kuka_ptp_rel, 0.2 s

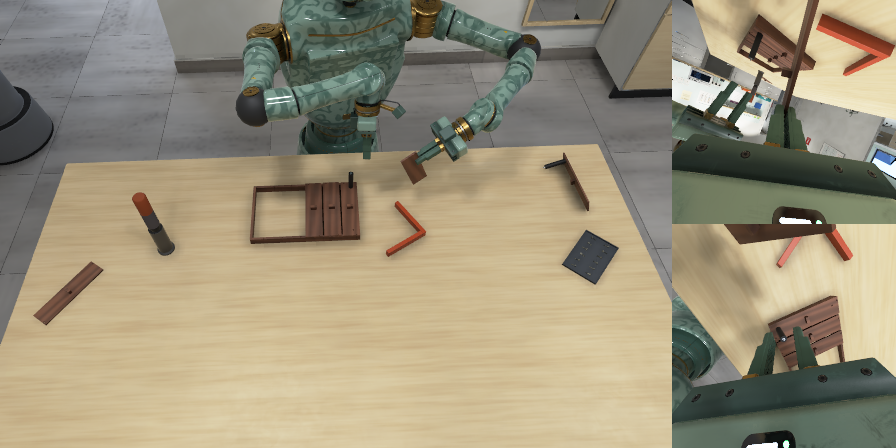R joints 114 22 -88 117 -134 118 -14, 463 -51 172, 24 -6 -97, 90 -37 25, 26. L joints 95 54 -87 108 -56 41 122, 532 72 174, 10 -91 -40, 97 19 -18, 3. Torso joints 198. Base. Camera 1363 -399 1190, -55 16 -82, 29 96 -1

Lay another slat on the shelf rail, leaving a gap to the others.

R: PTP_REL {A1 0.52, A2 -1.98, A3 -0.31, A4 -1.32, A5 -0.29, A6 -0.23, A7 -0.32}
L: PTP_REL {A1 -3.40, A2 -6.22, A3 2.08, A4 -7.14, A5 8.34, A6 6.29, A7 1.91}
L: GRIP(0.0)
